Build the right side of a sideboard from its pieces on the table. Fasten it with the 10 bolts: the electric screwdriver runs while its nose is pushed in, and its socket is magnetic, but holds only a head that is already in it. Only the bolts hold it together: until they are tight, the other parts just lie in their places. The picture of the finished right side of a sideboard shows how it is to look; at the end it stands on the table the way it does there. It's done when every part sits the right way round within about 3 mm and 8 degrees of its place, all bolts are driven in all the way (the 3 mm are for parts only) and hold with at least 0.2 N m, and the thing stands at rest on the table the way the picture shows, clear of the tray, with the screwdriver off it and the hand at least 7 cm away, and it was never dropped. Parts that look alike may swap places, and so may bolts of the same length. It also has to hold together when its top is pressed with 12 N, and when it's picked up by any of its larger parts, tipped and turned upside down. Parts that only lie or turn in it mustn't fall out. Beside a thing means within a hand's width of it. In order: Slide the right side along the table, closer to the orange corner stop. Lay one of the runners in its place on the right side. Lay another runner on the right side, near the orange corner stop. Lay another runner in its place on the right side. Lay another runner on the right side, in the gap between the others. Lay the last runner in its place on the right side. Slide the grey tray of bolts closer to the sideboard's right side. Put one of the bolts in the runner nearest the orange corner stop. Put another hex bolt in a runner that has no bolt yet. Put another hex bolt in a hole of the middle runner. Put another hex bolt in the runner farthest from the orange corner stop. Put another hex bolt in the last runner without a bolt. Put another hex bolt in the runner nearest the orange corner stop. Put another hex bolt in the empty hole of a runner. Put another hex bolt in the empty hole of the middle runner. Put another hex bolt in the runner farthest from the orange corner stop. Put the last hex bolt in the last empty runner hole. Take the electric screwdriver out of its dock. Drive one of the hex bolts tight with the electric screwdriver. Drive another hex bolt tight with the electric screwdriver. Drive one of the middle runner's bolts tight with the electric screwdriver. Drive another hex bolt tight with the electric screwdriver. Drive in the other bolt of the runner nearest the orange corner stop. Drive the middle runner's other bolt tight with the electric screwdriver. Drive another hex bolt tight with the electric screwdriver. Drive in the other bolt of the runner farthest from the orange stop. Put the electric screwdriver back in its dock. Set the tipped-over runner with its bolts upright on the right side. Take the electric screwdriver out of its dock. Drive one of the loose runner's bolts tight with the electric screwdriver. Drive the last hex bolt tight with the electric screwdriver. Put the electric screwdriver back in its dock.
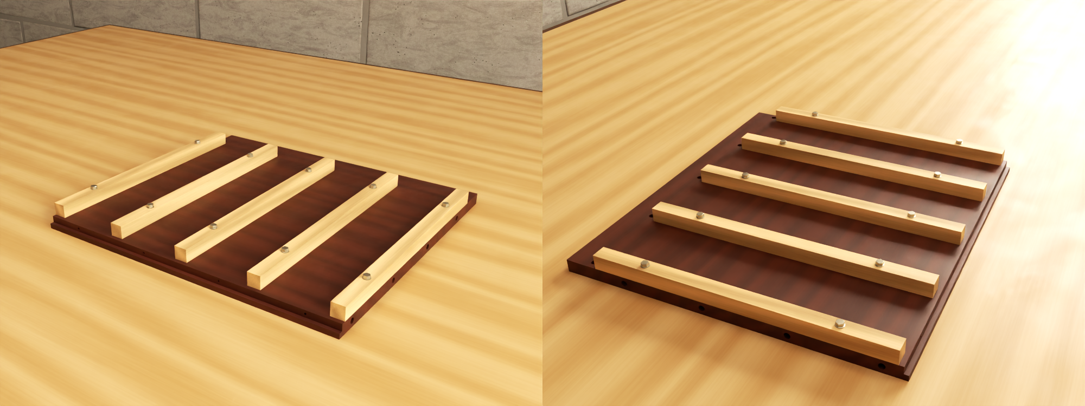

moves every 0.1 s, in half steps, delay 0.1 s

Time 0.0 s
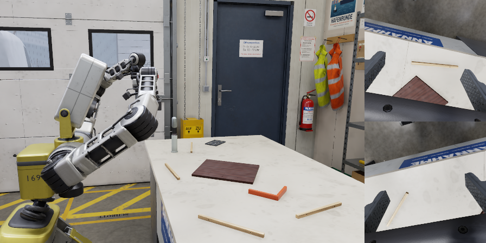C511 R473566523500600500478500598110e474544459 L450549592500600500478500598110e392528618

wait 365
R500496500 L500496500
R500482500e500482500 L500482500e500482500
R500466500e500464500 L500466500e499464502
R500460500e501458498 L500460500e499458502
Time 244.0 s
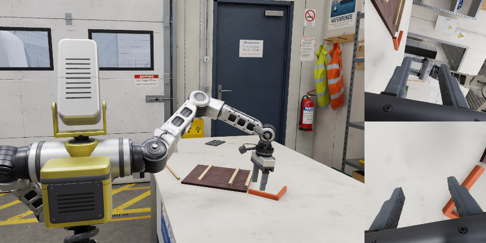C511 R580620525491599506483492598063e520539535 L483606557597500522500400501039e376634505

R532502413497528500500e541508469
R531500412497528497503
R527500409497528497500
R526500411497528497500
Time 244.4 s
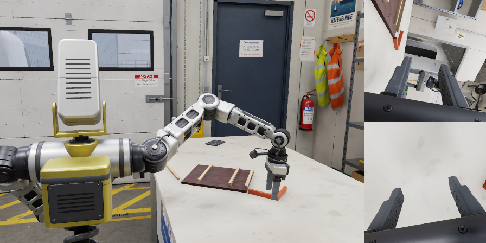C511 R587620506492599507505494600066e529541528 L482606557597500523500400501039e376634505

R525502409497526497500e537516463
R525502409495526496504
R522502410495526496500
R519500410494526498500
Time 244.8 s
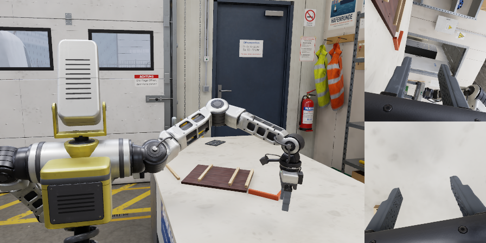C511 R593620485495600505526496597070e538545520 L482606557597500523500400501039e376634505

R518502409494524498500
R516502407495524496504e535528457
R514502419495522496500
R513502433495516496500
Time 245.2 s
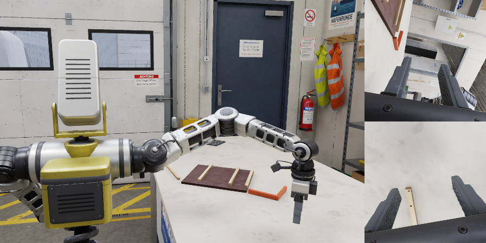C511 R597620465498600503544499590074e546552512 L482606557597500522500400501039e376634505

R509502454497512497500
R507502469498508499500
hold
R501500496
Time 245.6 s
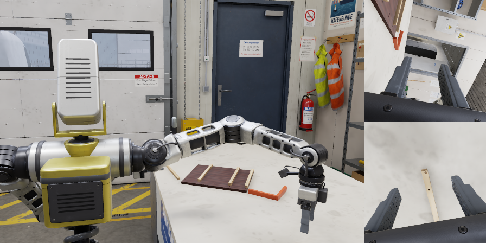C511 R599621454500600501553500585074e550558506 L482606557597500523500400501039e376634504

hold
hold
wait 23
R504504498
R511508496
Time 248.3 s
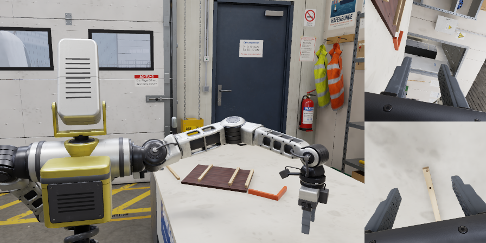C511 R599621453500600500553500585074e550558505 L482606557597500523500400501039e376634504

R522516489
R532524480500500500485
R541534474
R547540474498500499482
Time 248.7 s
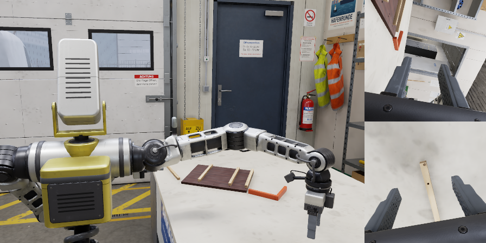C511 R604624451500600500553500585062e553565501 L482606557597500523500400501039e376634504

R543544476
R538544479501498498490
R527540483
R517534488
